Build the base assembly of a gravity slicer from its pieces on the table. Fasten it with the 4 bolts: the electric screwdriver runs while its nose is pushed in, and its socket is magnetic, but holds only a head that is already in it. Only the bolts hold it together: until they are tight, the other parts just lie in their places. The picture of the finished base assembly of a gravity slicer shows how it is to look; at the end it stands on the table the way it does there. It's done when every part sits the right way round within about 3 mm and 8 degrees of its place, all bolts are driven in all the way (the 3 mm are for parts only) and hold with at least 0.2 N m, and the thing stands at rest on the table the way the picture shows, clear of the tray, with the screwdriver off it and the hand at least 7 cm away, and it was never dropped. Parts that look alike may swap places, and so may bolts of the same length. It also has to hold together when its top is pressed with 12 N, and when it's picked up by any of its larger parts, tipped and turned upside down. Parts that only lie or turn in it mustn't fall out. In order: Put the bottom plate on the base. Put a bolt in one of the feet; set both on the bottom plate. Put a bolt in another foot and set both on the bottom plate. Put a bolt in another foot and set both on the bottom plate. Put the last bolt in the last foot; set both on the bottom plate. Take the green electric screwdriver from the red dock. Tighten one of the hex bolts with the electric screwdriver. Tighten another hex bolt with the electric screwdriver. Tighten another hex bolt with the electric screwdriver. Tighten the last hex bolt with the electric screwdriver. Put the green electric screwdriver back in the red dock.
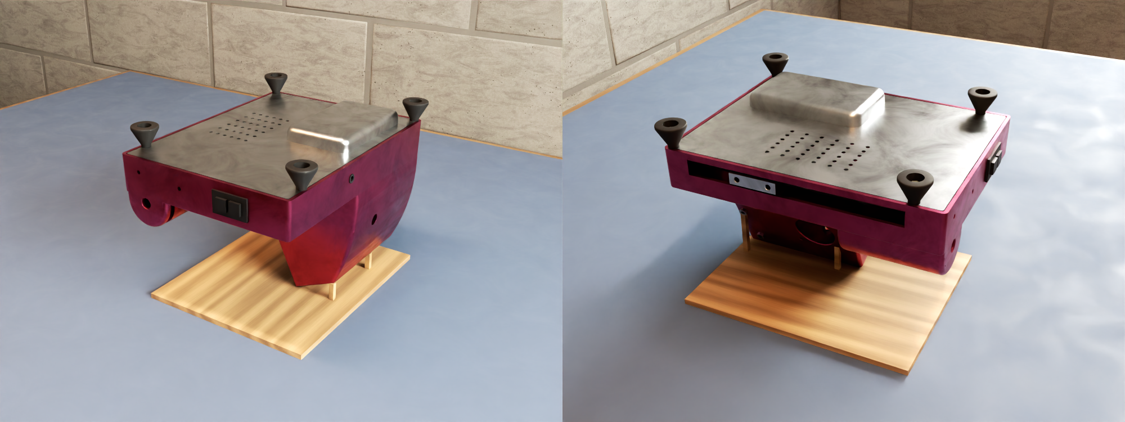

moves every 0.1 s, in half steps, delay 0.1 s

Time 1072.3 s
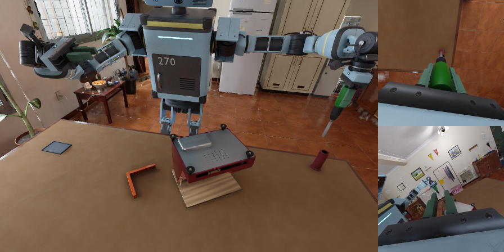C533 R434533393597490479483534408018e376571474 L649574412501600500536500593038e636535486

L406456510
L403472507
L400470504
L398472504
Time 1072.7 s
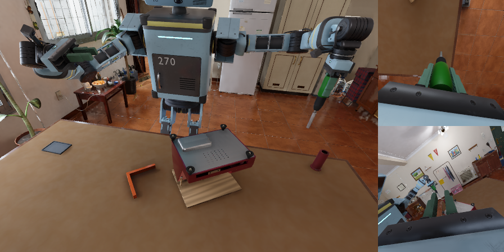C533 R434532393597490479483534408018e377570475 L629565414501600499536500593038e636534487

L397478507
L399482508
L402484508
L412488505e487516461
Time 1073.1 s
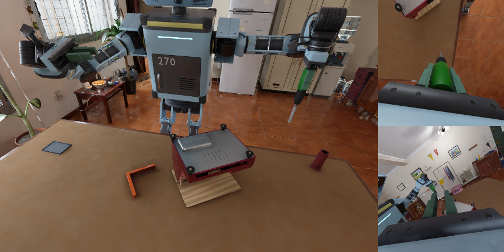C533 R434532393597490479483534407018e377570475 L608561416501600499536501593038e634538480

Re501500502 L425492504e490504467
L432490503
L417498505e485500458
L402486505
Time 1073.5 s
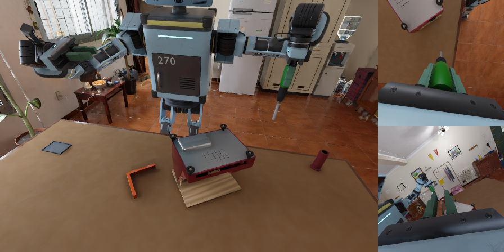C533 R434533393597490478483535408018e377570475 L592560417500600500536500593038e631539472

L396494508e474490446
L397502509501500502500
L400502507
L402508508e463490442
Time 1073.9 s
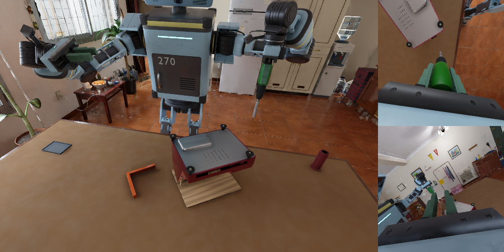C533 R434532393597490479483534408018e377570475 L570559419500600499536501593038e624538459

L410516509e467480452
L421520507
L439530505e474498470
L457540502
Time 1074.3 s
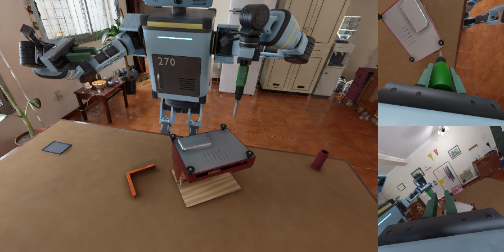C533 R434532393597490479483534407018e377570475 L552563421500600499536501593038e617536450

L477536501
L493528501
L500512500
hold
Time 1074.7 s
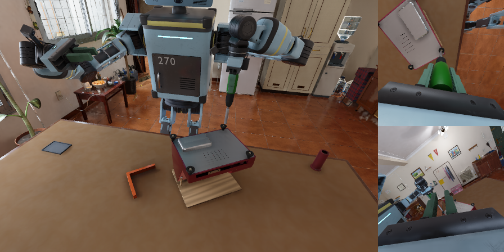C533 R434532393597490479483534408018e377570475 L547570421500600500536501593038e616538449

L500498500
hold
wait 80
L498498501
L495500504
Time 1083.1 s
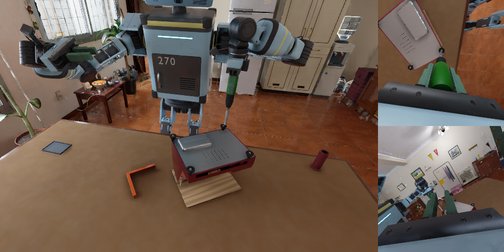C533 R434532393597490479483534408018e377570475 L547570421500600499536501593038e616538449

L493500504
L493502504
L493502504
L495502504
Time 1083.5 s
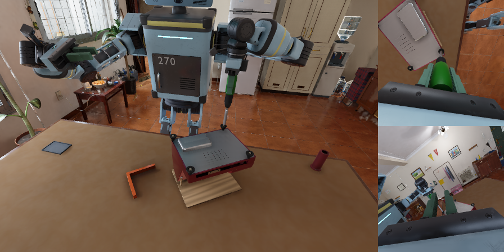C533 R434532393597490479483534408018e377570475 L546571422500600500536501593038e615538449

L498502501
L500502500
L502502499
L500502500
